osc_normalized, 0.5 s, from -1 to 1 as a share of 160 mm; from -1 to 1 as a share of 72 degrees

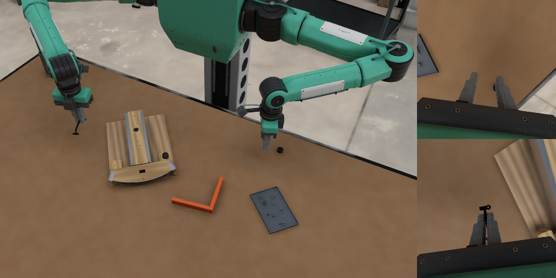R 588 -203 123, 0 0 -100, -36 93 0, 4. L 361 378 87, 1 0 -100, -92 -40 -1, 32. Base. Camera 1224 630 1034, -60 -33 -73, -47 88 0

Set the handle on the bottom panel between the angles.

[-0.023, 0.719, -0.017, 0.000, 0.003, 0.140, 0.92, -0.319, 0.244, -0.195, 0.001, -0.002, -0.274, 0.40, 0.000, 0.000, 0.000]
